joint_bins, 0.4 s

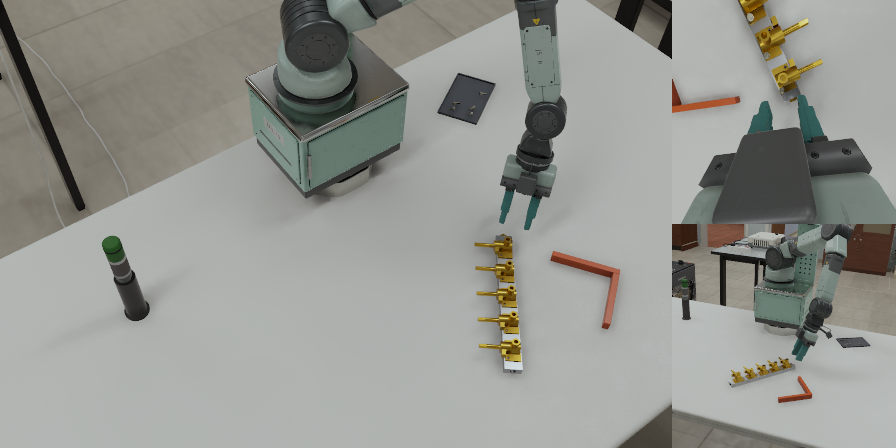R joints -63 57 -29 112 9 20 91, 383 184 68, 21 -30 -93, -81 -59 1, 38. Camera 962 -648 1276, -50 35 -79, 57 82 0

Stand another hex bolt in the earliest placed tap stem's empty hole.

107 106 127 129 103 172 104 104
